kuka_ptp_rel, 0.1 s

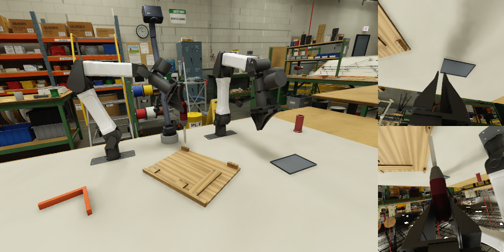R joints 81 -19 114 32 114 17, 173 30 977, 52 65 -55, -78 63 0, 35. L joints 0 0 100 63 90 0, 363 298 901, 31 0 -95, 0 100 0, 11. Camera 891 -222 1161, -88 34 -33, 38 93 -5

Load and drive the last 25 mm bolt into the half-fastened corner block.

R: PTP_REL {A1 0.15, A2 -0.04, A3 0.25, A4 -0.22, A5 0.12, A6 0.00}
R: GRIP(24.9)
